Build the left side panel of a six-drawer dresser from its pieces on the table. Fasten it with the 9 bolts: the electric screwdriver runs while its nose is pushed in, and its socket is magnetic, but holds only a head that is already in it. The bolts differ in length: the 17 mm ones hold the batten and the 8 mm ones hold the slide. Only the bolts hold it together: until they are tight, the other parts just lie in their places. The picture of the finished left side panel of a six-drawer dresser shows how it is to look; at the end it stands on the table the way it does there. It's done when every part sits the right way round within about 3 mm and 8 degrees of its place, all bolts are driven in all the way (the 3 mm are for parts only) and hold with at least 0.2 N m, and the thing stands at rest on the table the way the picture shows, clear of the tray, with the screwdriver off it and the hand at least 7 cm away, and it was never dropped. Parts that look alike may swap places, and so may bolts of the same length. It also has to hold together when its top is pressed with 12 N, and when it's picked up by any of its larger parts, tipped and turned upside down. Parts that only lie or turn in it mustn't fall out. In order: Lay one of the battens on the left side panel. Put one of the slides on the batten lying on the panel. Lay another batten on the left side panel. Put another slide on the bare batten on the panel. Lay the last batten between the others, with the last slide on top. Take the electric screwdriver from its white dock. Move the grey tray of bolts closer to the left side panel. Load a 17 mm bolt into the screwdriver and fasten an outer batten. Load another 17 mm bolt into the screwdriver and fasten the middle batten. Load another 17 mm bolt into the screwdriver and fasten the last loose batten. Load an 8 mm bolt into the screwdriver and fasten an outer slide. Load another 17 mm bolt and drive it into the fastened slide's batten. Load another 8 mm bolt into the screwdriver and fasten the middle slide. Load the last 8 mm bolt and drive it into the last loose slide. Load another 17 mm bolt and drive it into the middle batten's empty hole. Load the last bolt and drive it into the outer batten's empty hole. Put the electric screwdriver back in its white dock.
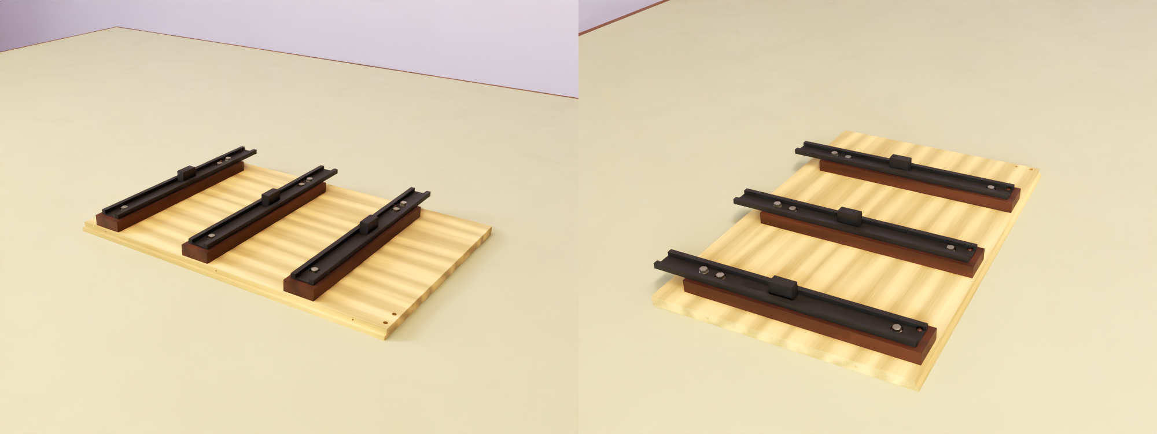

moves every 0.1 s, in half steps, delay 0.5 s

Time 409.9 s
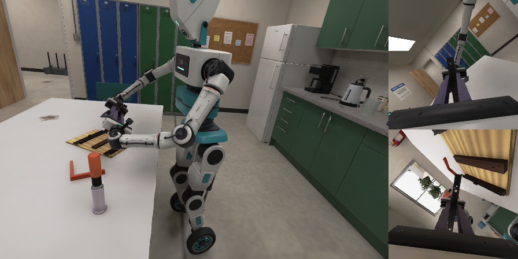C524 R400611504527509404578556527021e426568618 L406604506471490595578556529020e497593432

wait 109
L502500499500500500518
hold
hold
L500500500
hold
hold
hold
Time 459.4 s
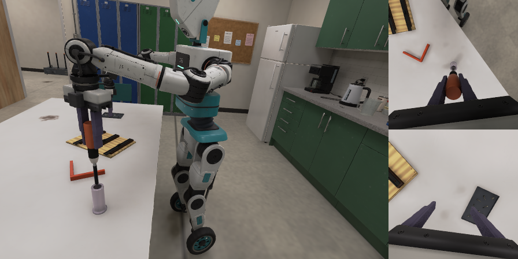C524 R363634585501600499468501595110e419535623 L430584383500600501592500461035e501534397

R493528526 L502492499
R497522509501502502500 L502494499
hold
R500504500
hold
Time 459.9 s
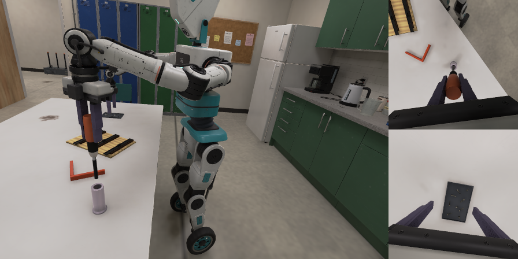C524 R356638607501600499492501600124e422539626 L430579383500600501592500461035e500532397

hold
L500498500
hold
hold
hold
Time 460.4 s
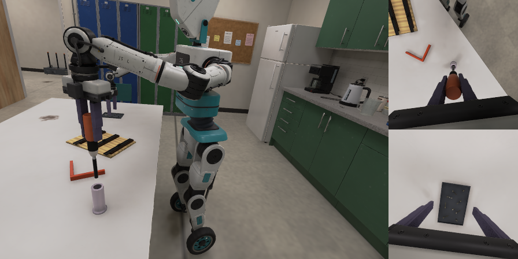C524 R356641608500600499493501600124e421540625 L430579383500600501592500461035e500532397

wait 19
R500494500 L500492500
hold
hold
hold
hold
hold
hold
hold
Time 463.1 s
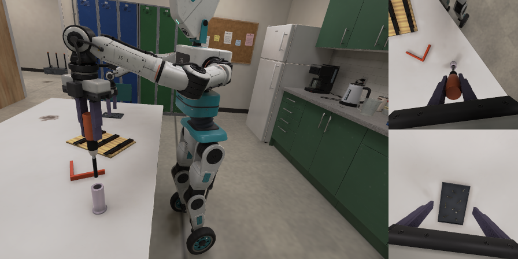C524 R356641608500600499493501600124e421540625 L430578382500600501592500461035e500531397

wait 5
R500504500
R500512500
R501520502500500500503
R503524501
R502524499500500500495
R499518498
R497508499
hold
hold
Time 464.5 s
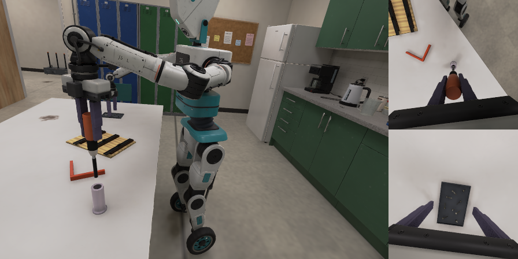C524 R356644609500600500493501600124e421541625 L430578382500600501592500461035e500532397

R500500500500500500460
R500500500500500500460
R500502500500500500460
R501500502500500500460
R501500502500500500460
